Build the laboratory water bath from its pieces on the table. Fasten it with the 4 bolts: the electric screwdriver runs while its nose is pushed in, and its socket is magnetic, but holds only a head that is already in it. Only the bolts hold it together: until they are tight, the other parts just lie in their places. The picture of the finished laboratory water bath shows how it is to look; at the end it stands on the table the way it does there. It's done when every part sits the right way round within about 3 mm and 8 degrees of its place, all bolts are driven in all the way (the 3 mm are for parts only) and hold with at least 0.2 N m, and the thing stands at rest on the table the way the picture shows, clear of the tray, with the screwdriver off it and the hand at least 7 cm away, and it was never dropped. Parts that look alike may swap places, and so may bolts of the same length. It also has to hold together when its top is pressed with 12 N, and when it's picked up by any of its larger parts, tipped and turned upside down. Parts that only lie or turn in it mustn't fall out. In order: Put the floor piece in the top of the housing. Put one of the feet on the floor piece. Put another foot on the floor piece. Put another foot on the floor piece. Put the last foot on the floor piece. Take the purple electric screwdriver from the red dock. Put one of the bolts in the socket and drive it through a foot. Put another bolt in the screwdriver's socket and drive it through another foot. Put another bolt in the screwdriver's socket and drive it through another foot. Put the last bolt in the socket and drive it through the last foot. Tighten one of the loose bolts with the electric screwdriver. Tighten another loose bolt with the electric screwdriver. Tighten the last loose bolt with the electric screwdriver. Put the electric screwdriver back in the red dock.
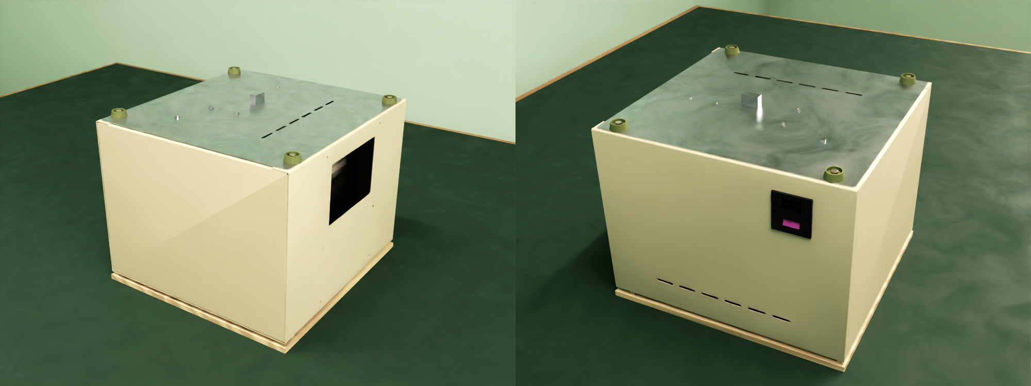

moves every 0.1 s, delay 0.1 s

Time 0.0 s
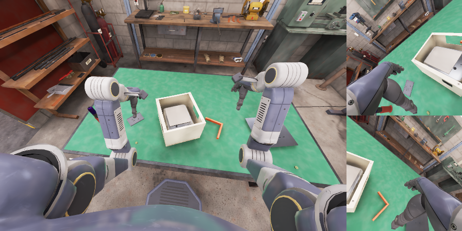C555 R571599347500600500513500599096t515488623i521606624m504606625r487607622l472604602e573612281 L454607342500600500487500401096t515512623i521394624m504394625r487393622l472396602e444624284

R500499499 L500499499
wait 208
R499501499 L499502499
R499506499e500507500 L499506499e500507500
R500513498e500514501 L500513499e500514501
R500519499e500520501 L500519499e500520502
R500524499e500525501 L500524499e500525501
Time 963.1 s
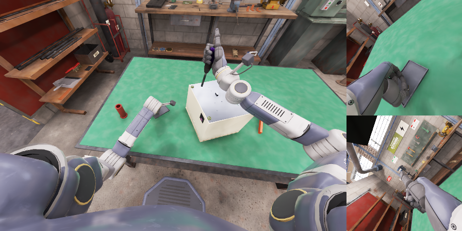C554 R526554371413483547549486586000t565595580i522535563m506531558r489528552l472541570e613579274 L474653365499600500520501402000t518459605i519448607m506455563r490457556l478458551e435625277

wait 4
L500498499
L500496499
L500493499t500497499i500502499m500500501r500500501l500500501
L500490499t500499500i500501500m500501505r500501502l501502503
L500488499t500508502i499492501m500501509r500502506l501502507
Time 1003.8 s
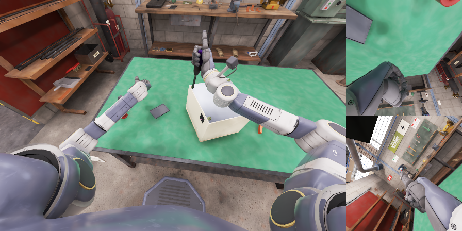C554 R514554368413483547549486586000t565595580i522535563m506531558r489528552l472541570e609577281 L448610399469486594476405478000t518459606i519446607m507457570r490459562l478461556e410605291

L511487499508509514500
L512486499508508514500
L513486498507508515500
L514488497507509515500
L514489496507509515500
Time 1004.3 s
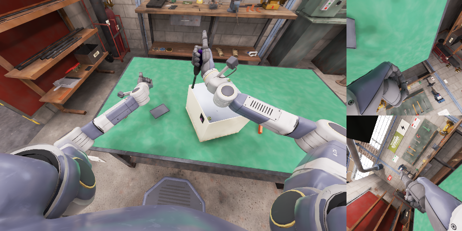C554 R514554368413483547549486586000t565595580i522535563m506531558r489528552l472541570e609577281 L455603399491467594498406467000t518459606i519446607m507457570r490459562l478461556e407603291

L515490494507509514500
L515491494508508514500
L516491494508508515500
L518491493507509515500
L519492491507509515500
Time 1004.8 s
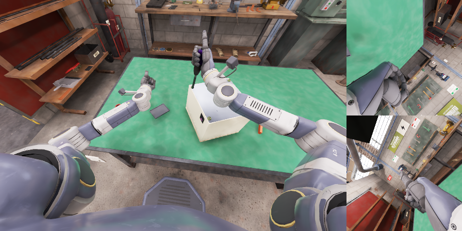C554 R514554368413483547549486586000t565595580i522535563m506531558r489528552l472541570e609577281 L465597396517455588517414453000t518459606i519446607m507457570r490459562l478461556e405601291

L519494491508508515500
L519495490508508514500
L520496489507508514500
L521497488507508515500
L522498487508508515500
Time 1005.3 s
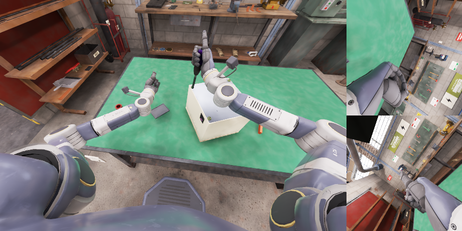C554 R514554368413483547549486586000t565595580i522535563m506531558r489528552l472541570e609577281 L477595390543452577531428438000t518459606i519446607m507457570r490459562l478461556e403598292

L521499486508508515500
L521499485508508515500
L521501484508508514500
L522503483508508514500
L521504483509508515500
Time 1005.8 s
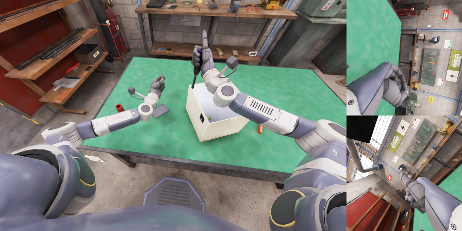C554 R514554368413483547549486586000t565595580i522535563m506531558r489528552l472541570e609577281 L490595382567457561537448423000t518459606i519446607m507457570r490459562l478461556e402595293

L521504483509508515500
L521505482508508514500
L522506480508508514500
L521508479509508514500
L520509479509508514500
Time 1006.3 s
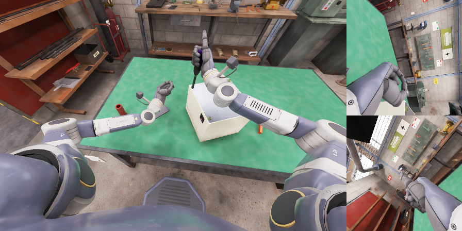C554 R514554368413483547549486586000t565595580i522535563m506531558r489528552l472541570e609577281 L502599372585470544536472411000t518459606i519446607m507457570r490459562l478461556e402592296

L520509480509508514500
L521508481509507513500
L521507485507506511500
L521505489505505508500
L521504493504503506500
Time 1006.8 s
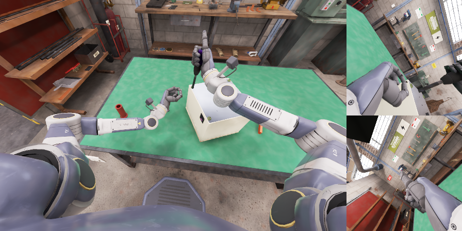C554 R514554368413483547549486586000t565595580i522535563m506531558r489528552l472541570e609577281 L514604362595485528528494404000t518459606i519446607m507457570r490459562l478461556e404589300

L520503496503502505500
L518502499
R500499498 L514500501501501501500
L507499500
L502499499500500500500
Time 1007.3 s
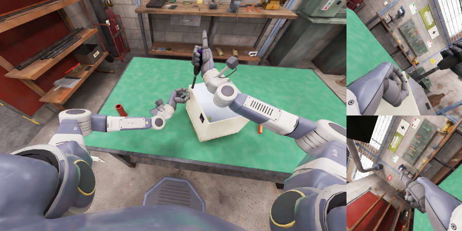C554 R514554368413483547549486586000t565595580i522535563m506531558r489528552l472541570e608577281 L523606361596490525525500403000t518459606i519446607m507457570r490459562l478461556e411590305

hold
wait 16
Li500502499
L502499500t501498499i501503499m500500499r500499499l501499499
L504498500m500499498r500499498l501499498
L504498500m500500497
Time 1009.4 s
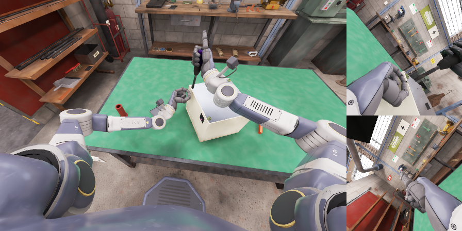C554 R514554368413483547549486586000t565595580i522535563m506531558r489528552l472541570e609577281 L524606361596490525525499403000t518459606i519446607m507457569r490459562l479460556e412590305

L503499501i500503498m500500498r500499498l500499498
L503499500t500497498m500500498r499499498
L503499499
L502499499
L501499500r500500499
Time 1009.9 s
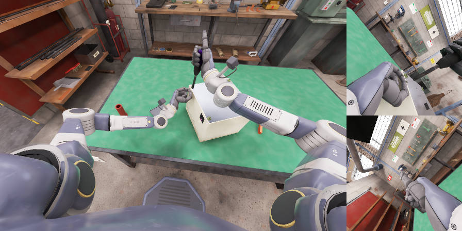C554 R514554368413483547549486586000t565595580i522535563m506531558r489528552l472541570e609577281 L526606362596490525525499403000t518459606i519447607m507456566r490458559l479459553e413590306

L502499500
L503499499
L502499499
L502499499t500497499
L503499499
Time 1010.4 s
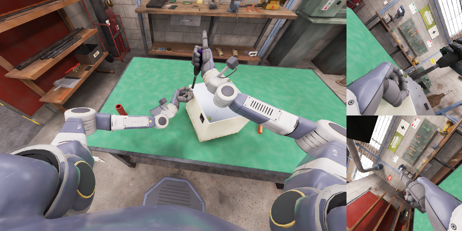C554 R514554368413483547549486586000t565595580i522535563m506531558r489528552l472541570e609577281 L527606362596490525525499403000t518459606i519446607m507456566r490458558l479459553e414590307

L503499500
L500499499
hold
hold
hold
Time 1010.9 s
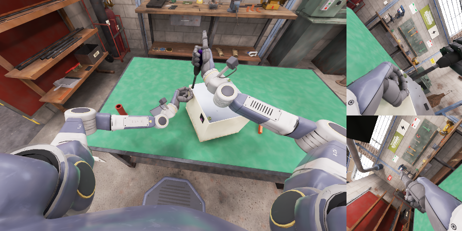C554 R514554368413483547549486586000t565595580i522535563m506531558r489528552l472541570e609577281 L527605362596490525525499403000t518459606i519446607m507456566r490458558l479459553e415590307

hold
hold
hold
hold
L501500499
hold
L502500499
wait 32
Lt499497499
hold
hold
hold
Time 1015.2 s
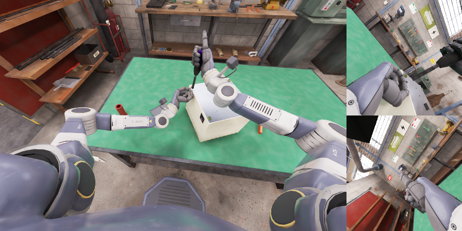C554 R514554368413483547549486586000t565595580i522535563m506531558r489528552l472541570e609577281 L527606362596490525525499403000t518459606i519446607m507456566r490458558l479459553e415590307

hold
hold
hold
hold
hold
hold
hold
hold
hold
hold
hold
hold
hold
hold
hold
hold
hold
Lt499498499
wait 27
Li501504498
hold
hold
hold
hold
hold
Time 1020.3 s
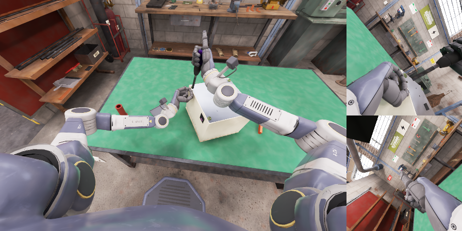C554 R514554368413483547549486586000t565595580i522535563m506531558r489528552l472541570e609577281 L527606362596490525525499403000t518459606i519446607m507456566r490458558l479459553e415590307

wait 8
R500502499
R500506500
R501506500
R501503500
hold
R500499499
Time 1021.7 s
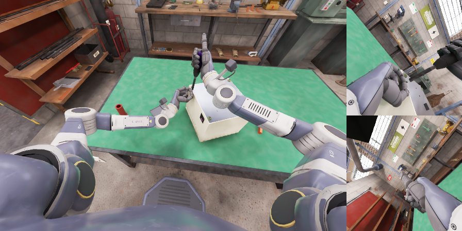C554 R514557368413483547549486586000t565595580i522535563m506531558r489528552l472541570e608580281 L527606362596490525525499403000t518459606i519446607m507456566r490458558l479459553e415590307

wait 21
R501500498
R501501498
R500502498
R500502499
R500501499
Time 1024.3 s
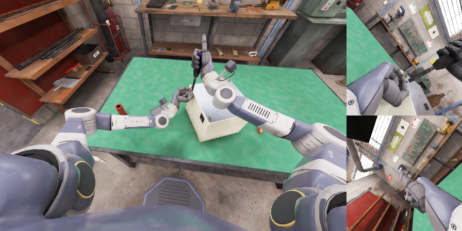C554 R514557368413483547549486586000t565595580i522535563m506531558r489528552l472541570e608580280 L527606362596490525525499403000t518459606i519446607m507456566r490458558l479459553e415590307

R500501499
hold
R500500499
R501500499
R501501499
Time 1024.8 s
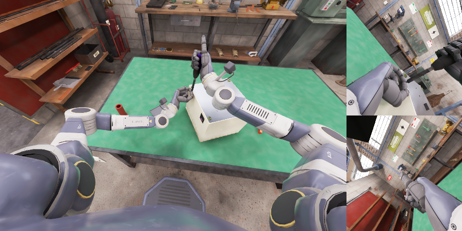C554 R514558368413483547549486586000t565595580i522535563m506531558r489528552l472541570e608581280 L527606362596490525525499403000t518459606i519446607m507456566r490458558l479459553e415590307

hold
R500501498
hold
hold
R501501499
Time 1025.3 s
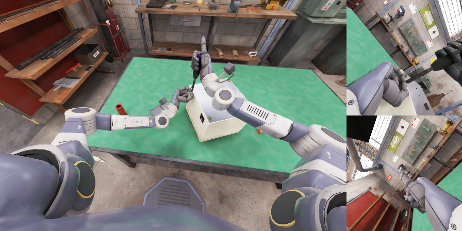C554 R514559368413483547549486586000t565595580i522535563m506531558r489528552l472541570e608582280 L527606362596490525525499403000t518459606i519446607m507456566r490458558l479459553e415590307

hold
R501501499
R500499499 L500499499
hold
hold
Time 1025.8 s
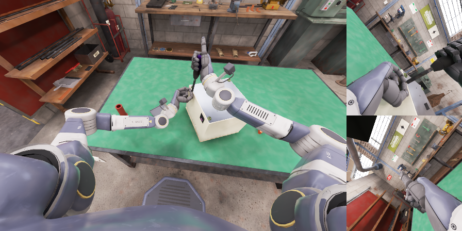C554 R514559368413483547549486586000t565595580i522535563m506531558r489528552l472541570e608582280 L527606362596490525525499403000t518459606i519446607m507456566r490458558l479459553e415591307

hold
hold
L501499499
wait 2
R500500499
hold
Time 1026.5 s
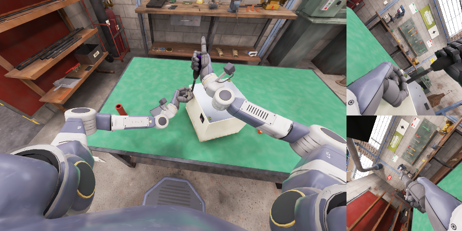C554 R514559368413483547549486586000t565595580i522535563m506531558r489528552l472541570e608582280 L527606362596490525525499403000t518459606i519447607m507456566r490458558l479459553e415591307

R500501498
R501501498
Lt501498500
R501500499
R500500500
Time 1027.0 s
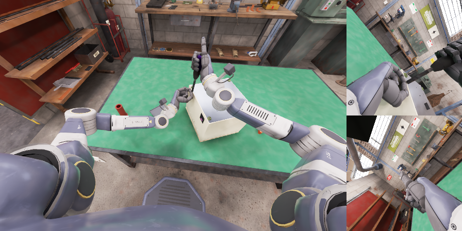C554 R514560368413483547549486586000t565595580i522535563m506531558r489528552l472541570e608582280 L527606362596490525525499403000t518459606i519447607m507456566r490458558l479459553e415591307

R499500502
hold
hold
R501499498
R502499497
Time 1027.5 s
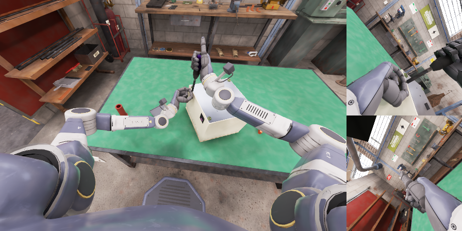C554 R514560369413484547549486586000t565595580i522535563m506531558r489528552l472541570e608582280 L527606362596490525525499403000t518459606i519447607m507456566r490458558l479459553e415591307

R503499497
hold
R500499500
R499499502
Li500503498
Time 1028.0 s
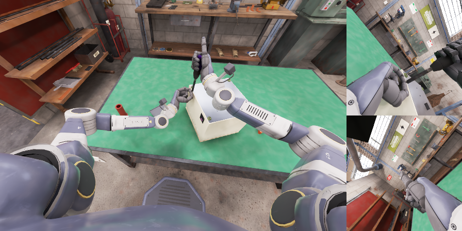C554 R514560369413483547549486586000t565595580i522535563m506531558r489528552l472541570e608583279 L527606362596490525525499403000t518459606i519447607m507456566r490458558l479459553e415591307

R500499500
R502499498
R503499497
hold
R502499498
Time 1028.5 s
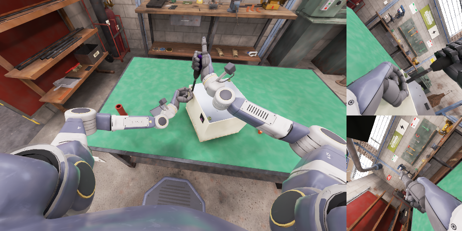C554 R515560369413483547549486586000t565595580i522535563m506531558r489528552l472541570e608583279 L527606362596490525525499403000t518459606i519447607m507456566r490458558l479459553e415591307

R501500499
R500500500
hold
Lt501497499
hold
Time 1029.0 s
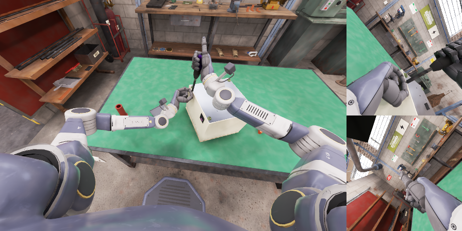C554 R515560369413483547549486586000t565595580i522535563m506531558r489528552l472541570e608583280 L527606362596490525525499403000t518459606i519447607m507456566r490458558l479459553e415591307

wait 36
Lt502497498
hold
hold
Li500502499
hold
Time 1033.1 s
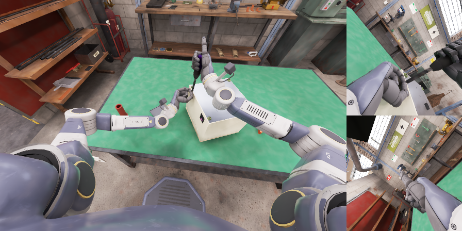C554 R515560369413483547549486586000t565595580i522535563m506531558r489528552l472541570e608583280 L527606362596490525525499403000t518459606i519447607m507456566r490458558l479459553e415591307

hold
hold
hold
hold
hold
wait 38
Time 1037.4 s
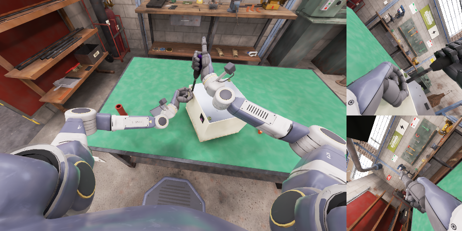C554 R515560369413483547549486586000t565595580i522535563m506531558r489528552l472541570e608583280 L527606362596490525525499403000t518459606i519447607m507456566r490458558l479459553e415591307

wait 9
R500499499 L501498499
hold
R500498498 L501497499
hold
R499498498
hold
hold
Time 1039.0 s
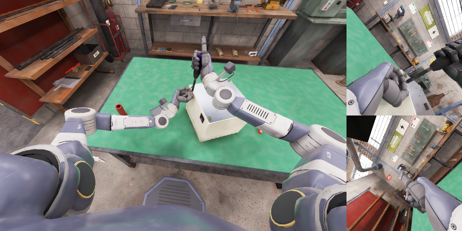C554 R514559369413483547549486586000t565595580i522535563m506531558r489528552l472541570e608582280 L527605362596490525525499403000t518459606i519446607m507456566r490458558l479459553e415590307

hold
hold
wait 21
R500499499500502500500
R501499501500507500500
R502499503500512500500
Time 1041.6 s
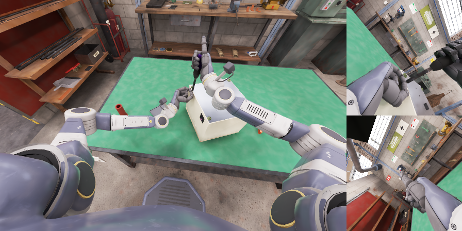C554 R514559369414483549551486585000t565595580i522535563m506531558r489528552l472541570e607582280 L527605362596490525525499403000t518459606i519446607m507456566r490458558l479459553e415590307

R502499504500514500500
R502499504500514500500
R503500503499514500500
R503500503499514500500
R503500503500514500500e484502513
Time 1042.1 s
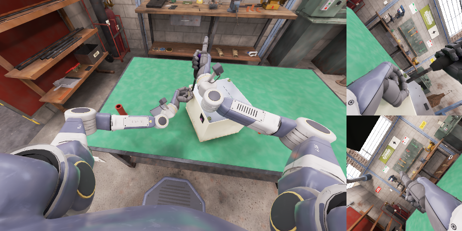C554 R517559372430484569571487569000t565595580i522535563m506531558r489528552l472541570e602582286 L527605362596490525525499403000t518459605i519446607m507456566r490458558l479459553e415590307

R504500503500514500500
R504500502500514500500
R503500501500511501500 Lt501497499
R501499500500506501500
hold
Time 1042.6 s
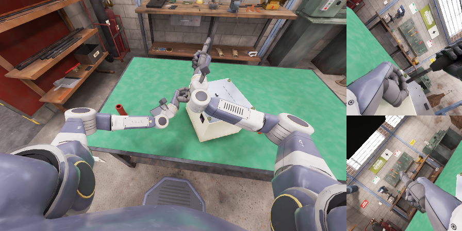C554 R519560375447485584585487551000t565595580i522535563m506531558r489528552l472541570e593584292 L527606362596490525525499403000t518459605i519446607m507456566r490458558l479459553e415591307

hold
hold
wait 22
Li501503498
hold
hold
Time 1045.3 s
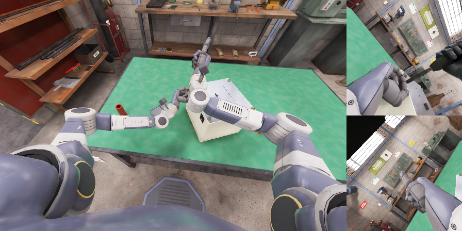C554 R519560375448485584585487551000t565595580i522535563m506531558r489528552l472541570e592584293 L527606362596490525525499403000t518459605i519446607m507456566r490458558l479459553e415590307

hold
hold
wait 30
R501499499500502500500
R503499500500508500500
R505498501500512501500e481510508
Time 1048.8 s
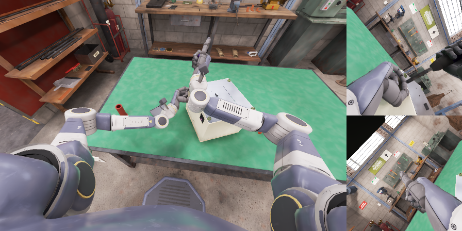C554 R519560375449485585586487550000t565595580i522535563m506531558r489528552l472541570e592584293 L527606362596490525525499403000t518459605i519446607m507456566r490458558l479459553e415590307

R505498501500514501500e477516506
R505498501500514500500e474517505
R505498501500514500500
R505499500500514500500e476507506
R505498500499514500500e475509504
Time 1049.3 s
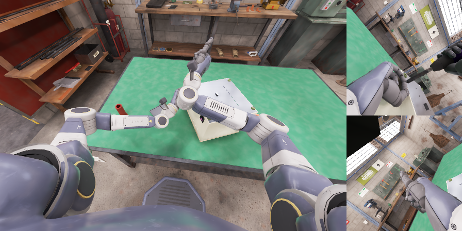C554 R523559376471486595595488527000t565595580i522535563m506531558r489528552l472541570e581590297 L527605362596490525525499403000t519459606i519446607m507456566r490458558l479459553e415590307

R505499500499512500500
hold
hold
hold
hold
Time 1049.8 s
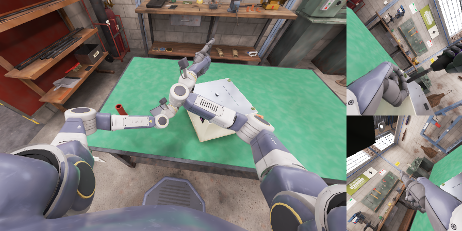C554 R525559377487486598599488512000t565595580i522535563m506531558r489528552l472541570e573592298 L527605362596490525525499403000t519459606i519446607m507456566r490458558l479459553e415590307

hold
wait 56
Lt500497499
hold
R500499499500498500500
R498500498500492500500
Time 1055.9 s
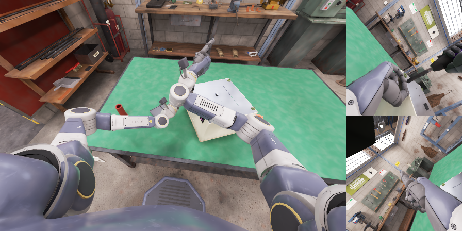C554 R525559377486486598599488512000t565595580i522535563m506531558r489528552l472541570e573592298 L527605362596490525525499403000t519459606i519446607m507456566r490458558l479459553e415590307

R496500497500488500500
R496499496501487500500
R495499496501486500500
R495499497500486500500
R495499497500486500500
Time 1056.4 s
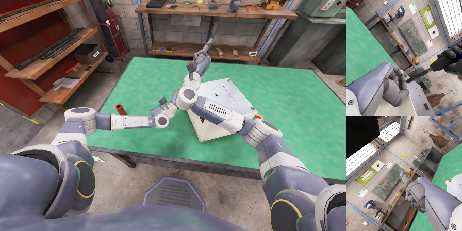C554 R522559376467485593594488532000t565595580i522535563m506531558r489528552l472541570e580595294 L527605362596490525525499403000t518459606i519446607m507456566r490458558l479459553e415590307

R495499496501486500500
R496499495501486500500e519499489
R496500495500486500500
R497500496500489500500
R499500498500494500500
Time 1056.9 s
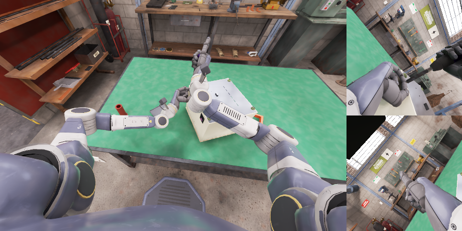C554 R518559374444485581583487555000t565595580i522535563m506531558r489528552l472541570e590595288 L527606362596490525525499403000t518459606i519446607m507456566r490458558l479459553e415590307

hold
Li500503499
hold
hold
hold
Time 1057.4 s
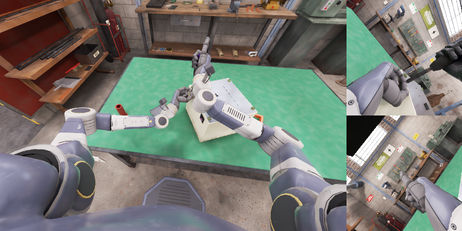C554 R518559374439485578580487559000t565595580i522535563m506531558r489528552l472541570e592595286 L527606362596490525525499403000t518459606i519446607m507456566r490458558l479459553e415590307

hold
R500499498
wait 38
Lt501497498
hold
hold
hold
hold
hold
hold
hold
hold
hold
hold
hold
hold
hold
hold
hold
Li500502500
R501498499
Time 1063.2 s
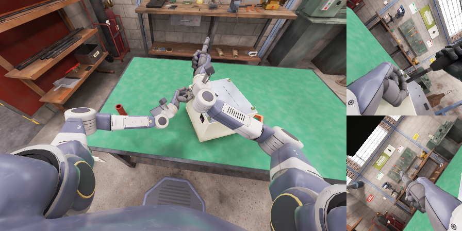C554 R518559374439484578580487559000t565595580i522535563m506531558r489528552l472541570e592595286 L527606362596490525525499403000t518459606i519447607m507456566r490458558l479459553e415590307

R501498499500503500500
R503498500500508500500
R504498501499512500500e486498511
R505498502499514500500
R505498502499514500500
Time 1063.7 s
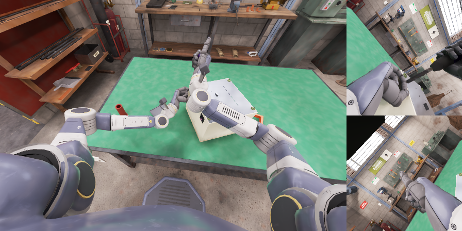C554 R520559375450485585587488549000t565595580i522535563m506531558r489528552l472541570e588595289 L527605362596490525525499403000t518459606i519447607m507456566r490458558l479459553e415590307

R505499501499513500500
R505499501500511500500
R503500501500508500500
R502500500499505500500
R502500499499504500500
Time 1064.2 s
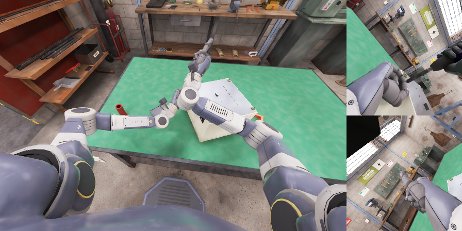C554 R522559376468485594594488530000t565595580i522535563m506531558r489528552l472541570e580596293 L527606362596490525525499403000t518459606i519447607m507456566r490458558l479459553e415590307

R502499499500504500500e497496504
R502499499500503499500
R501499499499502499500
hold
hold
